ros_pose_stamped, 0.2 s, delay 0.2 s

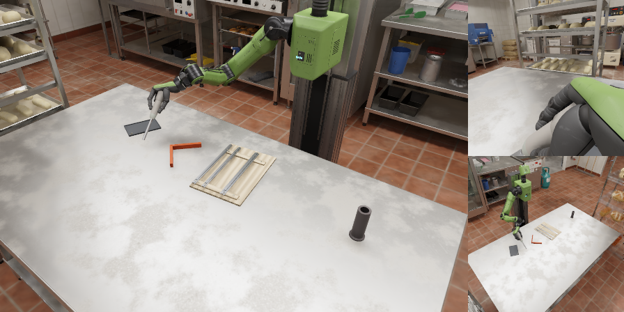R 580 -444 132, 65 3 -76, 24 -96 16, 22, tips 15 20 124, 24 57 125, 7 57 125, -11 43 57. Base. Camera 1403 634 845, -63 -50 -59, -62 79 0
pose: {position: {x: 0.5799, y: -0.4444, z: 0.1319}, orientation: {x: 0.927, y: 0.143, z: 0.345, w: 0.036}}
gripper: {position: 0.0221}
thumb: {thumb_x: 0.0155, thumb_y: 0.0197, thumb_z: 0.1241}
index: {index_x: 0.0238, index_y: 0.0567, index_z: 0.1248}
middle: {middle_x: 0.0067, middle_y: 0.0569, middle_z: 0.1247}
ring: {ring_x: -0.0109, ring_y: 0.0435, ring_z: 0.0574}
base: {forward: 0.0000, left: 0.0000, turn_left: 0.000}

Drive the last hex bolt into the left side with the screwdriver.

pose: {position: {x: 0.5430, y: -0.4969, z: 0.1150}, orientation: {x: 0.901, y: 0.056, z: 0.429, w: 0.018}}
gripper: {position: 0.0071}
thumb: {thumb_x: 0.0154, thumb_y: 0.0406, thumb_z: 0.1192}
index: {index_x: 0.0216, index_y: 0.0486, index_z: 0.1218}
middle: {middle_x: 0.0061, middle_y: 0.0508, middle_z: 0.1221}
ring: {ring_x: -0.0101, ring_y: 0.0431, ring_z: 0.0562}
